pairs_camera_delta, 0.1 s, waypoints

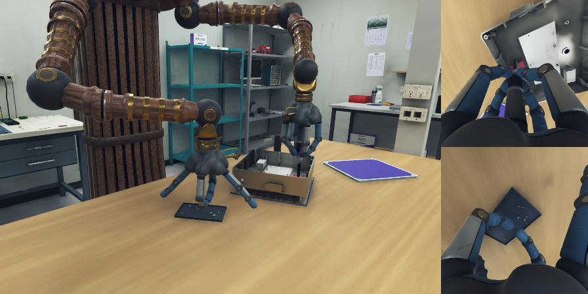R -43 177 930, -2 97 24, -25 23 -94, 10, tips 0 -15 163, 146 0 157, 0 15 163, -144 0 160. L 288 17 1082, 1 97 26, -100 1 -1, 23, tips 0 21 177, 19 0 177, 1 -22 178, -24 1 179. Base. Camera 1198, 1 -97 -25

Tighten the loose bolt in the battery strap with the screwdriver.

R: position x=+0 y=-1 z=+0 rotation rx=+0.3 ry=+0.2 rz=-0.5 grip=+1 thumb thumb_x=+0 thumb_y=+0 thumb_z=+0 index index_x=+0 index_y=+0 index_z=+0 middle middle_x=+0 middle_y=-1 middle_z=+0 ring ring_x=-2 ring_y=+0 ring_z=-2 | L: position x=-1 y=+6 z=+1 rotation rx=-0.1 ry=+0.0 rz=+0.2 grip=-14 thumb thumb_x=+0 thumb_y=-23 thumb_z=-15 index index_x=-32 index_y=+1 index_z=-24 middle middle_x=-3 middle_y=+33 middle_z=-24 ring ring_x=+37 ring_y=+0 ring_z=-26 | base forward=+0 left=+0 turn_left=+0.0
